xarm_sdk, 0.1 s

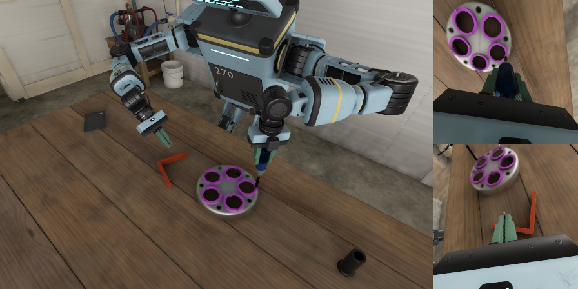R 486 -55 100, 0 74 -68, 98 -14 -15, 2. L 427 302 181, 1 1 -100, -71 70 0, 33. Base. Camera 962 460 713, -63 -39 -67, -56 83 4
right.set_servo_cartesian([486.3, -55.5, 100.3, -167.5, -46.2, 72.9])
right.set_gripper_position(14)
left.set_servo_cartesian([427.2, 301.9, 181.4, -180.0, 0.5, -134.6])
left.set_gripper_position(257)
base.move(0.0, 0.0, 0.0)

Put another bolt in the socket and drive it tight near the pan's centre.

right.set_servo_cartesian([486.2, -32.9, 102.5, -177.2, -50.0, 86.3])
right.set_gripper_position(0)
left.set_servo_cartesian([427.2, 301.9, 179.9, -179.9, 0.4, -134.6])
left.set_gripper_position(0)
base.move(0.0, 0.2, 0.0)
